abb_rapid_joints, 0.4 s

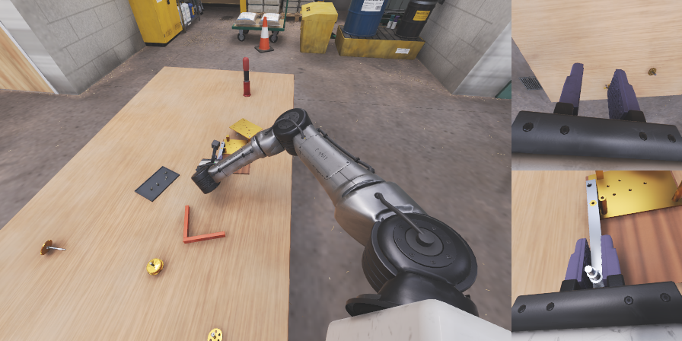R joints 77 52 -111 87 22 -90 -55, 575 -513 43, 33 -84 -43, -93 -37 0, 14. L joints 118 53 -103 115 108 -92 -118, 450 248 313, 0 0 -100, 3 -100 0, 32. Torso joints 262. Base. Head -65 50. Camera 193 -71 647, 28 -58 -76, -90 -43 0
T_ROB_R: MoveAbsJ [76.5,52.4,-110.5,87.1,22.4,-89.8,-55.0], vmax, fine, tool0;
T_ROB_R: g_MoveTo 13.8;
T_ROB_L: MoveAbsJ [117.6,53.4,-103.2,115.3,108.4,-91.5,-117.9], vmax, fine, tool0;
T_ROB_L: g_MoveTo 32.1;
Set_torso [262.1];
Set_base [0.0,0.0,0.0];
Set_head [-64.5,49.9];

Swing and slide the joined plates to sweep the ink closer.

T_ROB_R: MoveAbsJ [76.0,49.7,-109.4,89.4,23.3,-94.0,-53.8], vmax, fine, tool0;
T_ROB_R: g_MoveTo 0.0;
T_ROB_L: MoveAbsJ [117.6,53.5,-103.2,115.3,108.4,-91.6,-118.0], vmax, fine, tool0;
Set_base [-0.2,0.0,0.0];
